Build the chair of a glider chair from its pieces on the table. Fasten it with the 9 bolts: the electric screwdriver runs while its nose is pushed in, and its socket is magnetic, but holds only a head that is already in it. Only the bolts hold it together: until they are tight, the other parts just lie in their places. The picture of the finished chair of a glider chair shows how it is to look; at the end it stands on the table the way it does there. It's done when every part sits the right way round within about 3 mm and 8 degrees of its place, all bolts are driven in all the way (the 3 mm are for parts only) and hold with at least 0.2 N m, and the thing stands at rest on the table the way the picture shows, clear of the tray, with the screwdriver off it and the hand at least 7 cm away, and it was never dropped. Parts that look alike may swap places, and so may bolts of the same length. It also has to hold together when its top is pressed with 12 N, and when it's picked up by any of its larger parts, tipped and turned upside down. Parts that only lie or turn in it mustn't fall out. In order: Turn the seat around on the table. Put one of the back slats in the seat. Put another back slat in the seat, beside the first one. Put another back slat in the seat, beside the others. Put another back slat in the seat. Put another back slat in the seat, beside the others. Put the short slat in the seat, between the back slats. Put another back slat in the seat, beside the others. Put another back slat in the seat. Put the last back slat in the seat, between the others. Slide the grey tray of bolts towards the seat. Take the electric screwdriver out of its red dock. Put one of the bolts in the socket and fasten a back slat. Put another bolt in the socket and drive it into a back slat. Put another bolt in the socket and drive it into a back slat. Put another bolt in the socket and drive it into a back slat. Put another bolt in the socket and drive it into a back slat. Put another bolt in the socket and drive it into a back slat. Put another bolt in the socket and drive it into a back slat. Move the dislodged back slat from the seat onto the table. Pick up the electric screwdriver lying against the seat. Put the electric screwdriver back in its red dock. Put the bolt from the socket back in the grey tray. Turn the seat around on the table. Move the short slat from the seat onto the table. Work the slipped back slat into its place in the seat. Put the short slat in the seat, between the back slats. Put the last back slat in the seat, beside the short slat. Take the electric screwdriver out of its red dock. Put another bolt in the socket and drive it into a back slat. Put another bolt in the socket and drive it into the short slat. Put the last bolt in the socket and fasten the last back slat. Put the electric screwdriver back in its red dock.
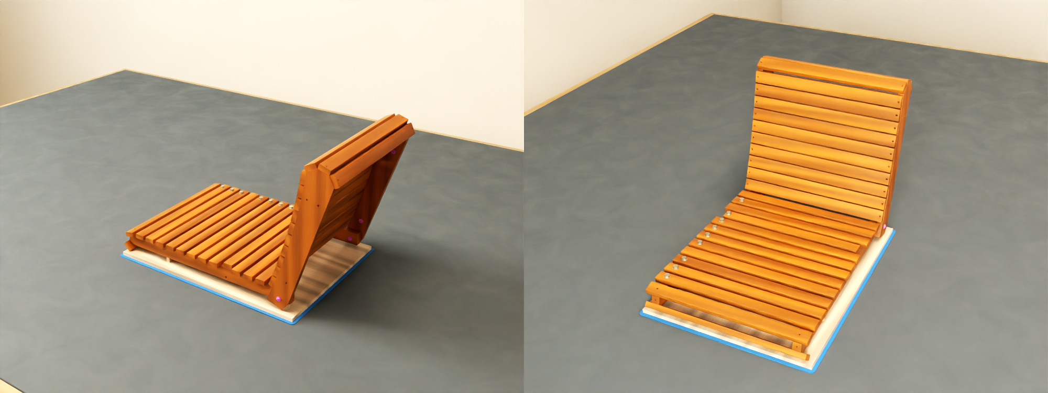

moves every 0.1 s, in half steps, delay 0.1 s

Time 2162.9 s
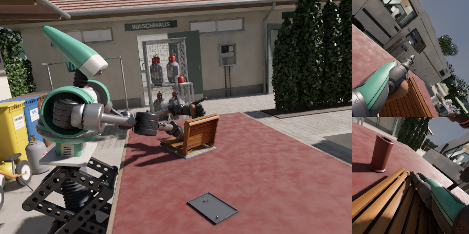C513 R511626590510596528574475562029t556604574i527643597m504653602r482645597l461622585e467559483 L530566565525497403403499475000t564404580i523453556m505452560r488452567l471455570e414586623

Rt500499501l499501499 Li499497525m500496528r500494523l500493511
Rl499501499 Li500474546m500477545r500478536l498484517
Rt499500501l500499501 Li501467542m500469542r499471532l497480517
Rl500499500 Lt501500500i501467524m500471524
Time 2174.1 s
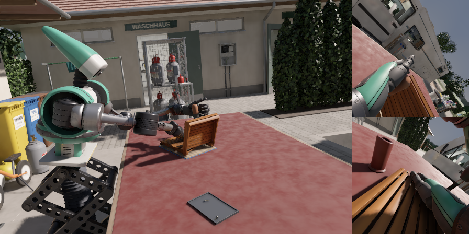C513 R511626590510596527574475562029t554605574i527643597m504653602r482645597l460623585e467559483 L529567566520497402402498480000t564405580i523420605m505416611r487421606l469432591e414586623

hold
hold
Rt502499501
hold
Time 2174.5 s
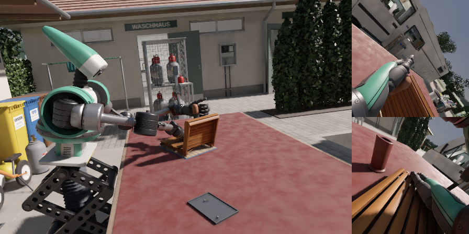C513 R511626590510596528574475562029t554605574i527643597m504653602r482645597l460623585e467559482 L529567566520497402402498480000t564405580i523420605m505416611r487421606l469432591e414586623

Rt502499501
Rt502499501
Rt503499500
hold
